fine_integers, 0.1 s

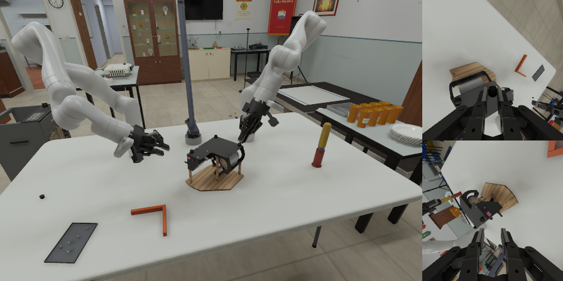R 422 -193 986, -20 74 -64, -28 -67 -69, 30. L 468 125 1021, 9 -46 -88, 43 -78 46, 15. Camera 1146 -181 1410, -85 22 -49, 25 97 -1
42249,-19289,98633,-22815,2305,3811,3021,46755,12498,102096,25764,6139,-217,1515

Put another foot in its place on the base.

41055,-24621,97331,-23699,2109,2644,3020,46162,11661,101696,26897,4490,284,35
